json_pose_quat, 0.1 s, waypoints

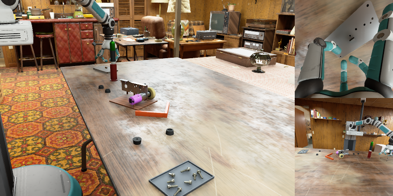R 618 425 66, -1 0 -100, 95 31 -1, 29, tips 0 -24 133, 113 -36 129, 13 18 133, -12 17 133, -113 -36 129. Base. Camera 178 -1259 437, 37 86 -35, 92 -39 0
{"arm": {"position": [0.618, 0.425, 0.066], "rotation": [0.005, -0.589, -0.808, 0.005], "gripper": 0.029, "thumb": [0.000, -0.024, 0.133], "index": [0.113, -0.036, 0.129], "middle": [0.013, 0.018, 0.133], "ring": [-0.012, 0.017, 0.133], "little": [-0.113, -0.036, 0.129]}, "base": [0.000, 0.000, 0.000]}

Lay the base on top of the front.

{"arm": {"position": [0.633, 0.434, 0.066], "rotation": [0.001, -0.568, -0.823, 0.000], "gripper": 0.026, "thumb": [0.000, -0.022, 0.132], "index": [0.112, -0.036, 0.130], "middle": [0.012, 0.017, 0.132], "ring": [-0.011, 0.016, 0.132], "little": [-0.113, -0.037, 0.129]}}
